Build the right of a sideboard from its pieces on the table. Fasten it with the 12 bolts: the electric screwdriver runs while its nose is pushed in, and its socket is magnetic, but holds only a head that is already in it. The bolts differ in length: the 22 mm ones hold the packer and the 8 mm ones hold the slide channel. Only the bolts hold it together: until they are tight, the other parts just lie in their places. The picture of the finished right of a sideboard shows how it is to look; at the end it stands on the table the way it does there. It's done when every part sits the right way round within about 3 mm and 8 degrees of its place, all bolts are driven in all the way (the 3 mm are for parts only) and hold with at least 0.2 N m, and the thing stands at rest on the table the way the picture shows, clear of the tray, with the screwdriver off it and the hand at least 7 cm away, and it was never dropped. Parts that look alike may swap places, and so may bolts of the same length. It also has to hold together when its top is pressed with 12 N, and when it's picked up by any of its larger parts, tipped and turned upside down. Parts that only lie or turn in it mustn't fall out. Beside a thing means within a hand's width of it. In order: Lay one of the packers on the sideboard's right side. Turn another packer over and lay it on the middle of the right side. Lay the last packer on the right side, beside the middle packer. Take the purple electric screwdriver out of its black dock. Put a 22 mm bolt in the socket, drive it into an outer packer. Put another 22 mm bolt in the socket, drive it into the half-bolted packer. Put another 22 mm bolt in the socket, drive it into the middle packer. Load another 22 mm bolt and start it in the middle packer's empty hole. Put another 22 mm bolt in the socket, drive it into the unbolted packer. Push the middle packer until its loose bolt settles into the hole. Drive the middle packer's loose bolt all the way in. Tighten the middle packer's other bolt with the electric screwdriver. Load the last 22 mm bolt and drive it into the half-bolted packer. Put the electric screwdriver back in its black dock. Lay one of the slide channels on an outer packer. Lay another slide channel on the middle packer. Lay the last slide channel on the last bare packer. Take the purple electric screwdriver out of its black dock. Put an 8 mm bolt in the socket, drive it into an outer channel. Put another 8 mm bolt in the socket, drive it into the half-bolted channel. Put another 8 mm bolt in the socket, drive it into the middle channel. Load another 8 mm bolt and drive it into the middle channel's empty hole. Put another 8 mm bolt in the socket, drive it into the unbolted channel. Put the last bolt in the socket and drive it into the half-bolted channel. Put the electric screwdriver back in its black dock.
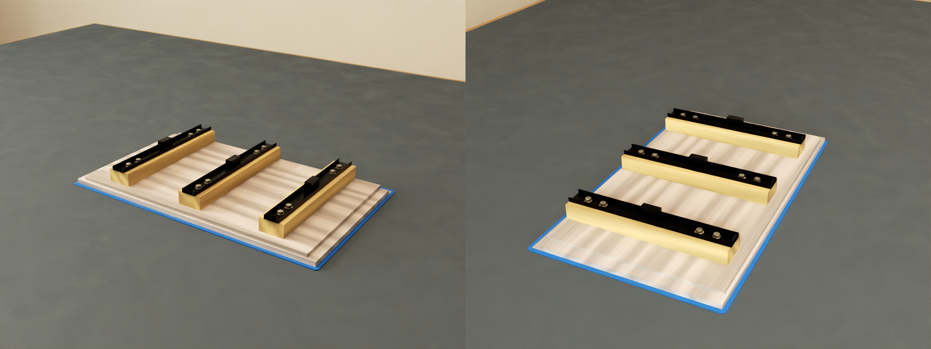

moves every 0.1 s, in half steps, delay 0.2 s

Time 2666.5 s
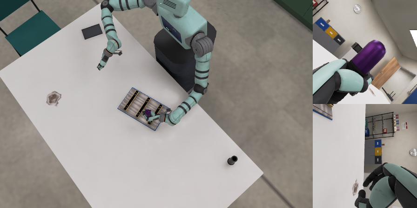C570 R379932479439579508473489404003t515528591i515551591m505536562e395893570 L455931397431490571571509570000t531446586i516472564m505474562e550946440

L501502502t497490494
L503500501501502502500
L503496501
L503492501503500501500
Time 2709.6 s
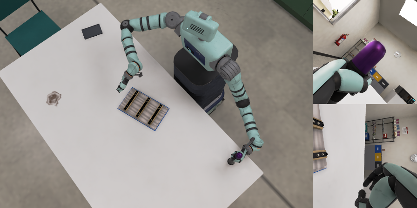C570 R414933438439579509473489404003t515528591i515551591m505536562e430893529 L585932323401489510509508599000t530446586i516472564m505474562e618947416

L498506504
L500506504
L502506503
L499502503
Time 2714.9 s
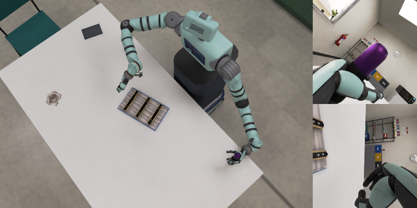C570 R414933438439579509473489404003t515528591i515551591m505536562e430893529 L584936323401490510509509599046t522491607i518430607m503436604e616948416

Lt497507498
hold
hold
Lt500499500
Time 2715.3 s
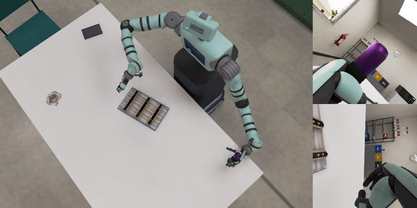C570 R414933438439579508473489404003t515528591i515551591m505536562e430893529 L584936323401490510509509599081t512511603i518411604m503411605e616948416

R499496507t500497500i500503500 L502496503
R497492520 L506496503
R494490533t500495500i499504500 L515494503
R493486545t500493500i499507500m500500501 L523492503
R492484555t499496500i499504500 L531494501
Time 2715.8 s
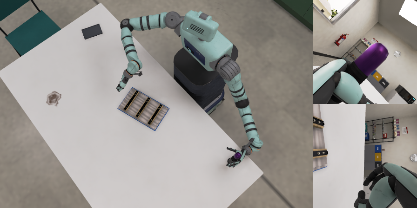C570 R413932441439579508473489404007t515525591i515554591m505536562e430892533 L586935323401490510510509599081t513510603i518411604m503411605e617947416

R489484557t499492501i499508500 L546496499
R486484556t499496500i499503500 L555496499
R488486555t499492500i499508500 L559496499
R488484555t500497500i500503500 L561496498
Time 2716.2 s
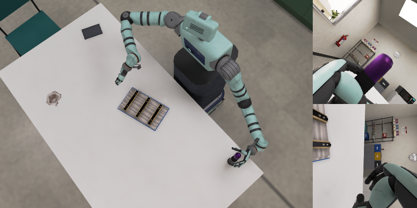C570 R411929453439579508473489404018t514518591i514561592m505536563e431887545 L595935322401490510509509599081t512510603i518411604m503411605e621944414

R484484557t498493500i499507500 L561496498e516476479
R487486554t500497500i500503500 L556496498e507480475
R491488542t499492503i499508504 L545498498e500484475
R494492526t500490509i499511511 L529498498
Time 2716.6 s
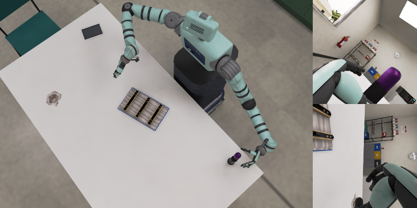C570 R408926465439579508473489404028t512512591i513568592m505536563e434881557 L609935321401490510509509599081t512510603i518411604m503411605e625939409

R498496513t501489512i500512512
R500498504t501493509
Rt500497504
Rt499499501 L501496502
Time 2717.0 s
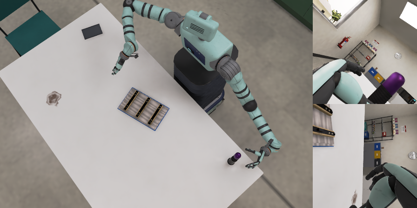C570 R407925469439579508473489404045t513501601i512581603m505536563e435879560 L612935321401490510509509599081t512510603i518411604m503411605e625937407

Rt500498500i500499500
Rt500498500
hold
hold
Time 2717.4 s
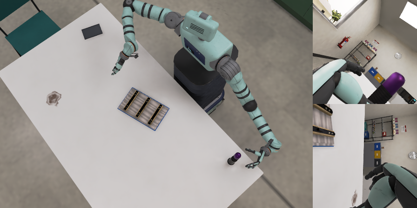C570 R407925469439579508473489404047t513498604i513580605m505536563e435879560 L613935321401490510509509599081t512510603i518411604m503411605e625937407

hold
hold
hold
hold
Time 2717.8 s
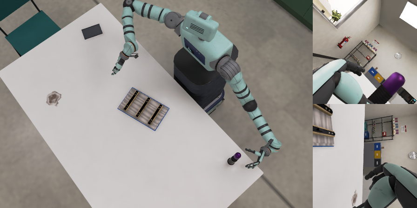C570 R407925469439579508473489404048t513498604i513580604m505536563e435879560 L612935321401490510509509599081t512510603i518411604m503411605e625937407

hold
hold
hold
hold
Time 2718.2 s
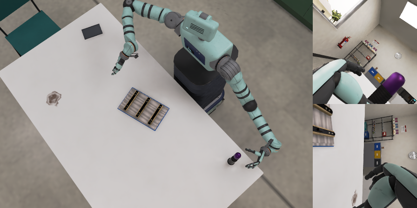C570 R407925469439579508473489404048t513498604i513580604m505536563e435879560 L612935321401490510509509599081t512510603i518411604m503411605e625937407

done
